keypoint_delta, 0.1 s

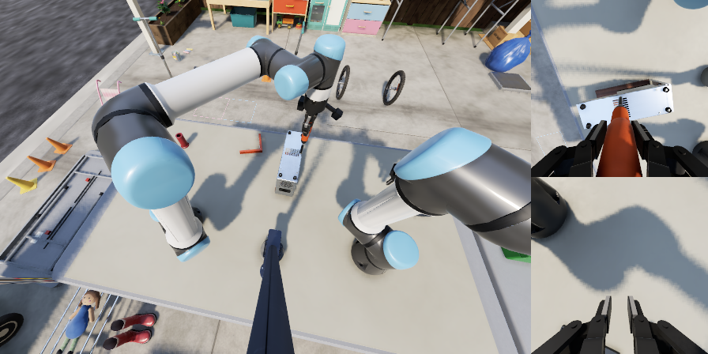R 593 733 370, -28 94 -18, -31 9 95, 22. L 166 511 502, 1 100 0, -43 1 -90, 42. Camera 846, 0 87 49, 100 0 0

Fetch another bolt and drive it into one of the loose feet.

R555515487496498495489496493 L500499500504500509496500491
